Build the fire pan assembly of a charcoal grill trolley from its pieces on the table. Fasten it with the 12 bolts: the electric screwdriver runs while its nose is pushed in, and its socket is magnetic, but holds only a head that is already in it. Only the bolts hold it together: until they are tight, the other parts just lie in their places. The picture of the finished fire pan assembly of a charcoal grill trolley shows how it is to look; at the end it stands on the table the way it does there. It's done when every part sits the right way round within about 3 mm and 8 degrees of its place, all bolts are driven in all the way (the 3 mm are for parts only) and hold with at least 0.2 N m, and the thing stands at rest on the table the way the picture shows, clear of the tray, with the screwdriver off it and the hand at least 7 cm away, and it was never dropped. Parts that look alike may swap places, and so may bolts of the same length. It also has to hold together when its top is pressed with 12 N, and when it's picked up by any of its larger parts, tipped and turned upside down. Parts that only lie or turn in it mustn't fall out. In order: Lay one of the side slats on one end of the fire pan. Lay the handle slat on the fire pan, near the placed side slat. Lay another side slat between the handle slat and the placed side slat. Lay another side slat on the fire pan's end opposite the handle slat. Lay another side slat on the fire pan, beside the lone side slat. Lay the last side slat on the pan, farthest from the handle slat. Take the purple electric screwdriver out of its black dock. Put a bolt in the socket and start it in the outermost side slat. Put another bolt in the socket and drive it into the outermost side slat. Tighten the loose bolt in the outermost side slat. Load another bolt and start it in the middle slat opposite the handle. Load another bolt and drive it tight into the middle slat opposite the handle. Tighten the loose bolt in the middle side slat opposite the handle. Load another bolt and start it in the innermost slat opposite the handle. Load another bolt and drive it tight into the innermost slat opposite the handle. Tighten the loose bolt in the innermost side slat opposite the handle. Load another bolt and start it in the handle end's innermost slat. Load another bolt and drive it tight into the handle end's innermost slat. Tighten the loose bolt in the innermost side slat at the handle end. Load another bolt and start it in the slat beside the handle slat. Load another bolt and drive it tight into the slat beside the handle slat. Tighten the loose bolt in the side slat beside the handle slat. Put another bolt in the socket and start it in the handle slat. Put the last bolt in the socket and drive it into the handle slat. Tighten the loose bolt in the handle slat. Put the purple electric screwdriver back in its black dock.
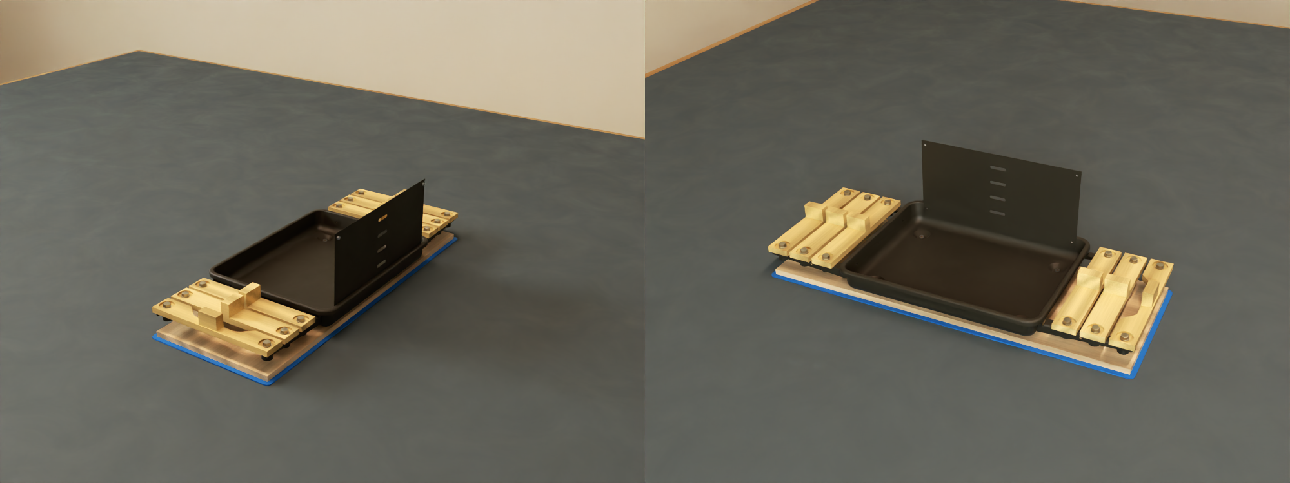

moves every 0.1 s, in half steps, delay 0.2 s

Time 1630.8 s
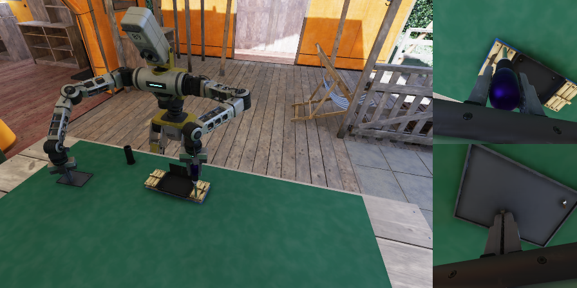C536 R315717457500600500591500541002e317624519 L479674429501600499400501504035e528610481

R504468500497470493500 L501504506
R512470500496448488500 L501504506
R519476500494436487500 L500506500
R522482499491434487500 L500508496
R523486498490432486500 L500512496
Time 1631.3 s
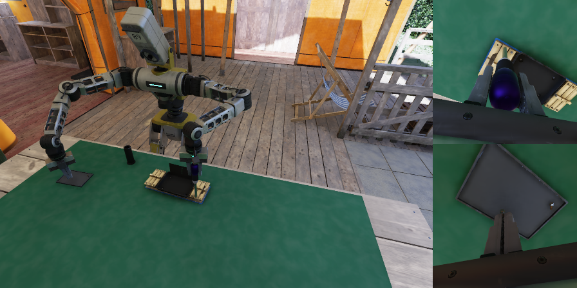C536 R317709457507600498576496565002e314621522 L479674429500600498400500504035e529610482

R524488499487432487500 L501514498
R526490500484434488500e491502511 L500514500
R527490498482434487500
R528492497481434488500
R530494498479434489500
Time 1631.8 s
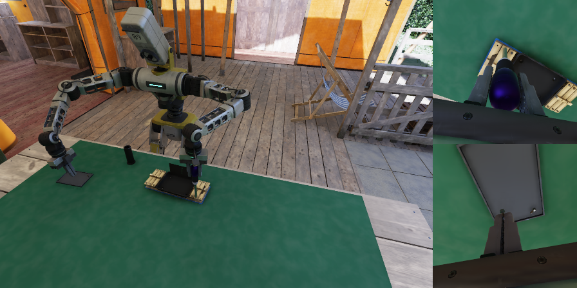C536 R323706457521598494522501598002e312622526 L479675429501600499400501504035e528610481

R529494499476434489500
R527494498475436491500
R528494497473436490500
R531496496472436492500
R530498498469438492500 L503510499
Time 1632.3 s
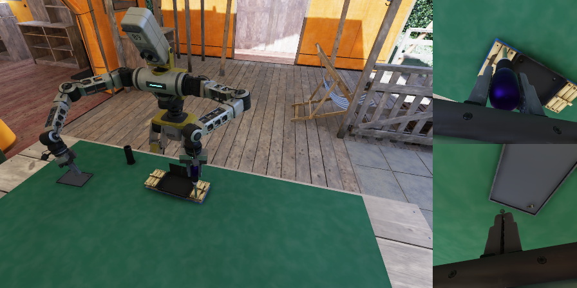C536 R331704457535593490462523590002e310625529 L479675429501600499400501504035e528611481

R532496499468440491500
R533496500465440492500 L502510501
R535496496464440494500
R534496498464442494500
R534498498461442494500 L501510498
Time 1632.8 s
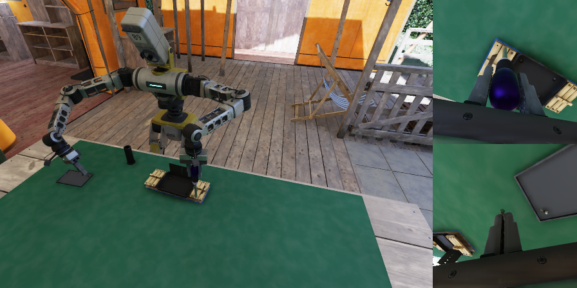C536 R340702456548587486424548543002e309630531 L479676429501600499400501504035e528611481

R534498498458444495500
R536498499458446495500e502514504
R538498500457446494500
R540498500454446494500 L502510501
R542498498453448496500
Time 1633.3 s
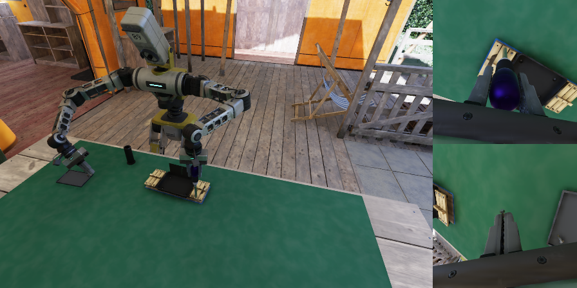C536 R350701456560578483420556479002e309634533 L479676429501600500400501504035e528610481

R543496496452450498500
R545496496450452497500
R549498498448454496500
R552498500447456497500
R559496500449458498500
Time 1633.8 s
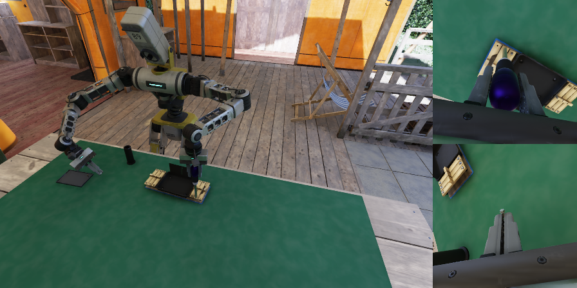C536 R360700455569569481442538428002e311641534 L479676429501600499400501504035e528610481

R567496500458466499500
R571496500468476499500
R558494499482488498500 L501504498
R542494498496496500500 L501498498
R522496499 L500498500500494500500
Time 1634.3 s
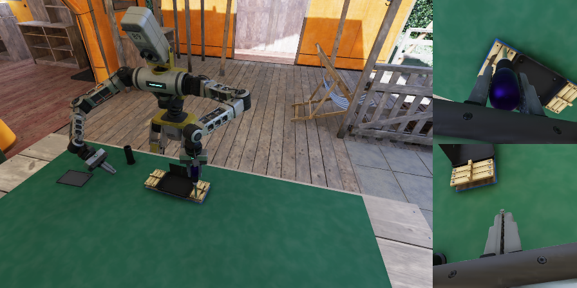C536 R379699455578559478473500404002e314647534 L479676429500600499400500504035e528610481

R507498500500500500500 L500498500500490500500
R500500500 L502496501500492500500
L500492500
L500488500
L500486500
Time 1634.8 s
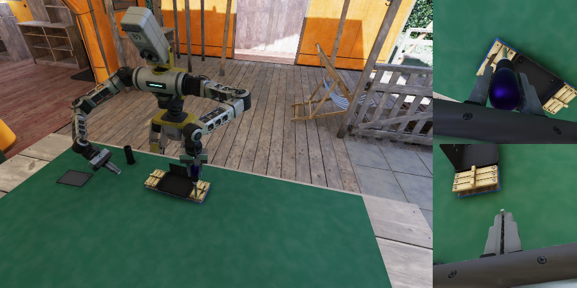C536 R383698455578559478474500404002e315648532 L479675429500600500400500499035e529610481

hold
hold
hold
hold
hold
hold
hold
L500498500
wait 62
L498494499
L497480501501500503500
L489466502
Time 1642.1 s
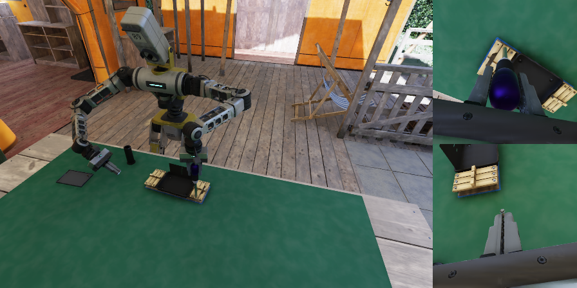C536 R383698455578559479474500404002e315648532 L479673429500600500400500499035e529610481

L468454510502500508500
L441446515503500514500
L421450521504500519500e480480487
Re498494496 L407458524504500519500
L401462525504500519500
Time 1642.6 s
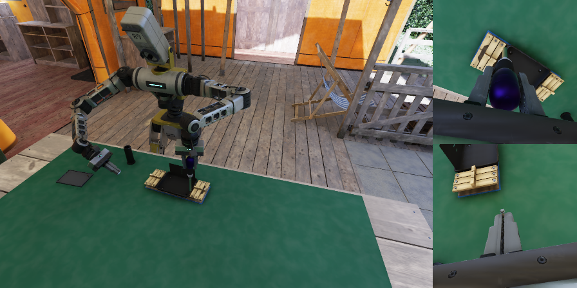C536 R383698455578559479474500404002e315648532 L472664431494600501400494499035e527607480

L400468524504500519500
L400476524505500518500
L398480523505500518500
L399484526504500517500
L399486526504500517500
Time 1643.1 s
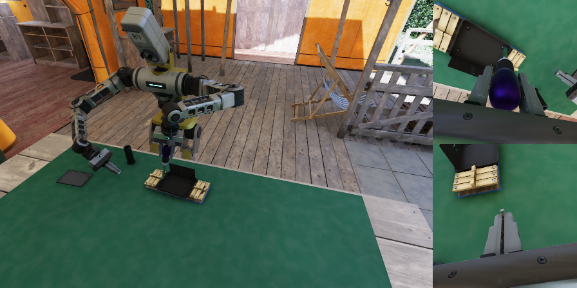C536 R383699455578559479474500404002e315647532 L446655438477597506403477498035e519603475

L400492527504500517500
L402498528504500517500
L405506527502500515500e447502479
L410514523502500511500
L430526517503500507500
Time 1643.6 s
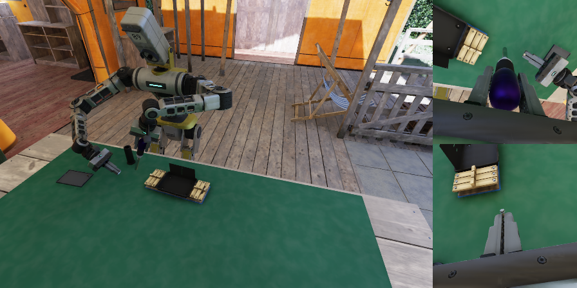C536 R383698455578559479474500404002e315647532 L418652445462592510407463497035e505603468

L452532512
L474530507499500502500
L487524506
L493516503
L496508500
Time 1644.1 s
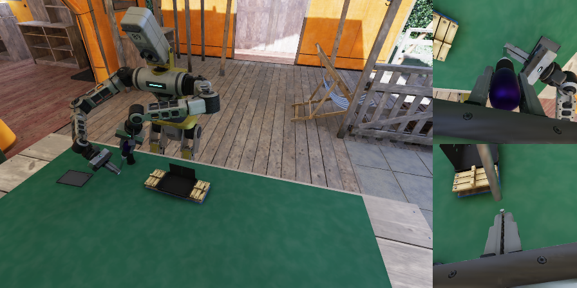C536 R383698455578559479474500404002e315647532 L401659450457590511410458496035e494606464

L498504499
L500504500
L499502502
L499502502
R500498500
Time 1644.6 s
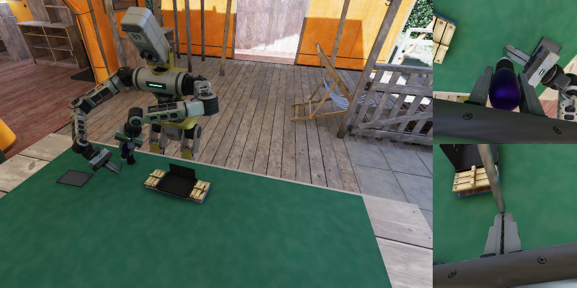C536 R383698455578559479474500404002e315647532 L400662450457590511410457496035e493607463

hold
hold
L500500500
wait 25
L500502500
L503504499
hold
L503504499
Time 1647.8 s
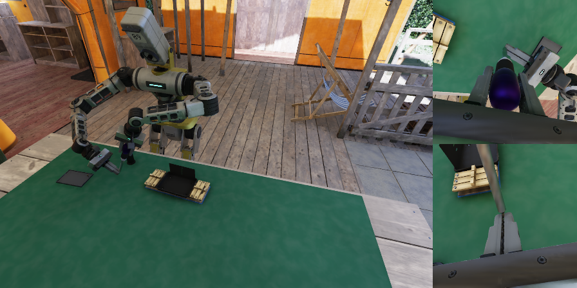C536 R383699455578559479474500404002e315647532 L400663450457590511410457497035e493607463

L499504502
L493504503
L491506504
L491506504
L493506503
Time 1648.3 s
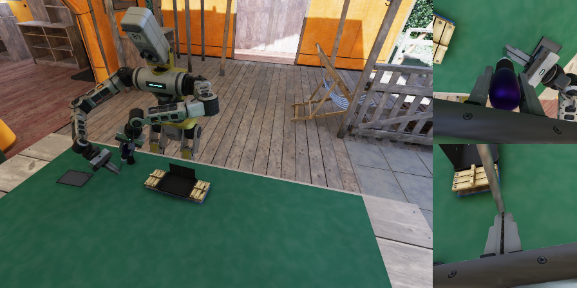C536 R383699455577560479474500404002e315647532 L400663450457590511410457496035e493608463

hold
L496506502
hold
L497502501
L500498500
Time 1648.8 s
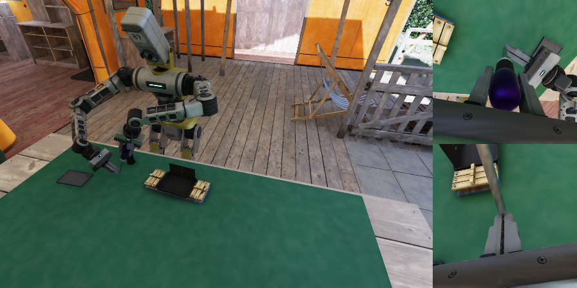C536 R382699455577560479474500404002e315647532 L399664451458590511409458496035e492608463

L500496500
hold
hold
hold
hold
hold
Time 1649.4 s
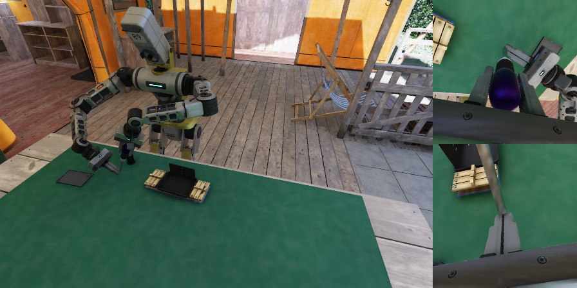C536 R382699455578559479474500404001e315647532 L399663450458590511409458496035e492608463

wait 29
L500500500
hold
hold
hold
hold
hold
hold
R500500500500500500519
hold
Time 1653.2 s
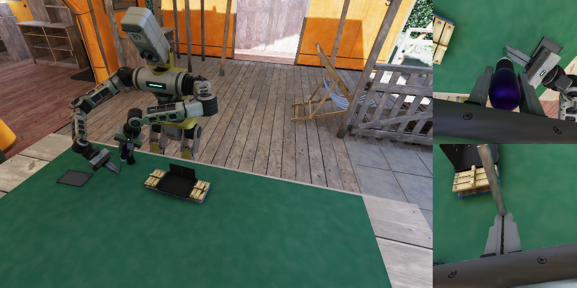C536 R383698455578559479474500404001e315647532 L399663451458590511409458497035e492608463

hold
hold
hold
R492494502 L506488499
R478482505 L513474499
R463474510504502505500 L527462495499500497500
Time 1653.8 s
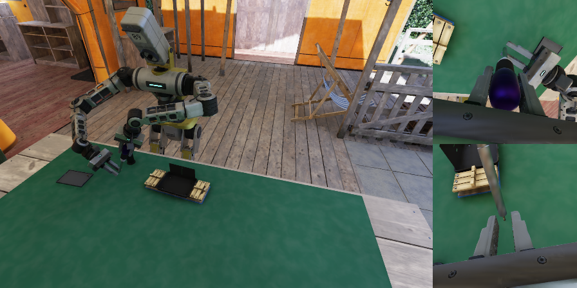C536 R383698455578559479474500404020e315647532 L399664451457590511410458496035e492608463

R453472515510506511490 L541458491497500493500
R437480517521514523500 L564464481498500489500
R419492520534522536500 L584474475498500485500e545476519
R412506520538528545500 L597482474496500483500
R412514520536532549500 L601488474495500482500
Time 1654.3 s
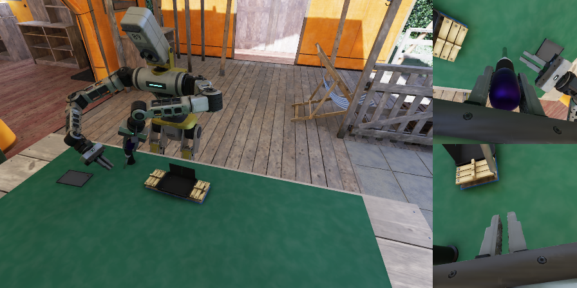C536 R372693458571568480468505405010e309640536 L408655448462592510407462497035e498603465

R413520518534536550500 L601494474496500483500
R413528518532540551500 L601502474496500483500
R416540518525540551500 L603506475496500483500
R419548515520538551500 L603506475496500483500
R438554513514528537500 L601510474496500483500e542502527
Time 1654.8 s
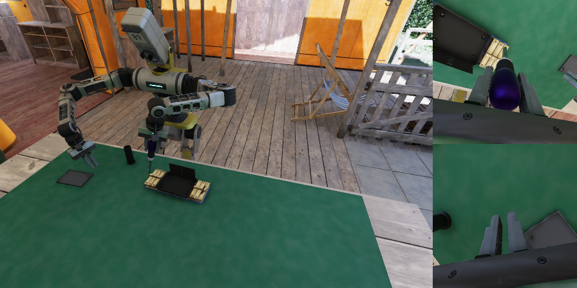C536 R350696463534594490439514422010e307627534 L433652441475597506403475498035e512601471

R462558507506514520500 L601514471495500485500
R481554504502506508500 L600518473495500485500
R494538501 L598522472497500486500
R499522502 L594530474497500486500
L588540480497500486500
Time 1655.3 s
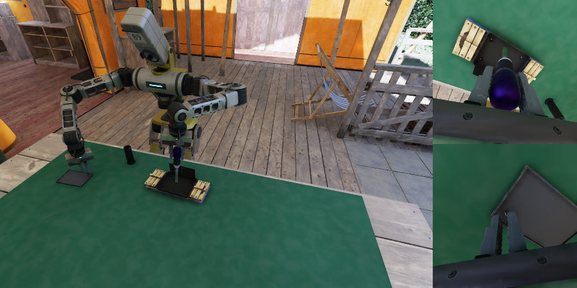C536 R333711466500600500419500441010e310630530 L463656433491600501400491499035e524603478

L568544486e520512517
Re503492495 L543544492
L519536496e507510504
L506528499
L500516500
